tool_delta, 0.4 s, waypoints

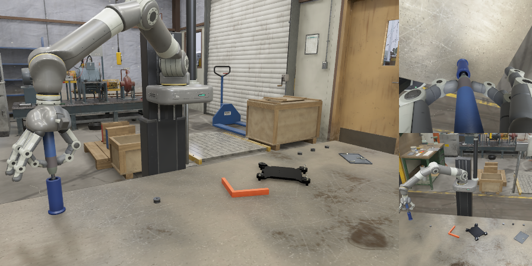R -429 279 800, -6 100 -4, -68 -7 -73, 22, tips 0 -26 157, 30 95 177, 0 20 160, -30 95 176. Base. Camera 426, 0 22 98, 100 0 0

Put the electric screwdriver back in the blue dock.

R500499506500500500485t500516491i500500500m500476486r500500500 B500500500
